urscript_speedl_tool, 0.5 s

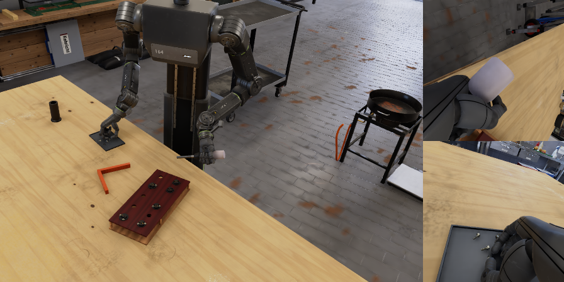R -375 1022 1429, 10 93 -36, -96 0 -27, 2, tips 15 29 90, 15 50 92, 6 37 63, -8 33 56, -18 32 50. L 58 931 1196, -19 -12 -97, -40 -90 18, 0, tips 30 -53 86, 17 -30 59, 5 -29 59, -8 -25 55, -18 -25 53. Base. Camera 1787, 4 57 82, 100 -8 0

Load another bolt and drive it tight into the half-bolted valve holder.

speedl(in_tool([-0.001, 0.000, 0.004, 0.00, 0.00, 0.00]), a=5) # right
rq_move(255) # right
set_thumb([0.000, 0.002, -0.002]) # right
set_index([0.000, -0.006, -0.001]) # right
set_middle([0.000, 0.000, 0.000]) # right
set_ring([0.000, 0.000, 0.000]) # right
set_little([0.000, 0.000, 0.000]) # right
speedl(in_tool([0.000, 0.000, 0.000, 0.00, 0.00, 0.00]), a=5) # left
rq_move(255) # left
set_thumb([0.000, 0.000, 0.000]) # left
set_index([0.000, 0.000, 0.000]) # left
set_middle([0.000, 0.000, 0.000]) # left
set_ring([0.000, -0.002, 0.002]) # left
set_little([0.000, 0.000, 0.000]) # left
set_base([0.000, 0.000, 0.000])
